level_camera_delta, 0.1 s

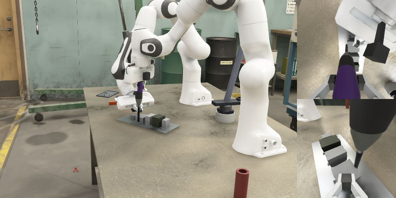R -38 523 1628, 39 42 -82, -91 2 -42, 0. L -39 391 1581, -1 100 0, 58 0 81, 37. Camera 1346, 0 27 96, 100 -1 0

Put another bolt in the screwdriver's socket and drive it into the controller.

R500506501500500500500 L500506500500500500463
